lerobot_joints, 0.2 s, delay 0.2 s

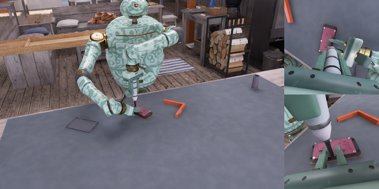R joints 78 26 -78 59 -85 109 -139, 512 -84 793, -54 68 -49, 78 63 1, 23. L joints 119 -6 -105 71 -99 96 83, 513 -87 910, 0 0 -100, 62 -79 0, 31. Torso joints 208. Base. Camera 1671 -249 1503, -87 15 -47, 20 98 -5
{"right_j1.pos": 78.4, "right_j2.pos": 26.0, "right_j3.pos": -77.9, "right_j4.pos": 58.7, "right_j5.pos": -84.8, "right_j6.pos": 108.9, "right_j7.pos": -138.7, "right_grip.pos": 21, "left_j1.pos": 119.3, "left_j2.pos": -6.4, "left_j3.pos": -104.5, "left_j4.pos": 70.8, "left_j5.pos": -99.2, "left_j6.pos": 95.6, "left_j7.pos": 82.9, "left_grip.pos": 29, "t1.pos": 208.3, "forward.pos": 0.0, "left.pos": 0.0, "turn_left.pos": 0.0}

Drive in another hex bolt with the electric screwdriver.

{"right_j1.pos": 78.1, "right_j2.pos": 25.9, "right_j3.pos": -78.3, "right_j4.pos": 58.5, "right_j5.pos": -85.4, "right_j6.pos": 108.3, "right_j7.pos": -138.5, "right_grip.pos": 21, "left_j1.pos": 119.9, "left_j2.pos": -6.4, "left_j3.pos": -104.4, "left_j4.pos": 70.3, "left_j5.pos": -98.7, "left_j6.pos": 96.7, "left_j7.pos": 81.7, "left_grip.pos": 19, "t1.pos": 207.5, "forward.pos": 0.0, "left.pos": 0.0, "turn_left.pos": 0.0}
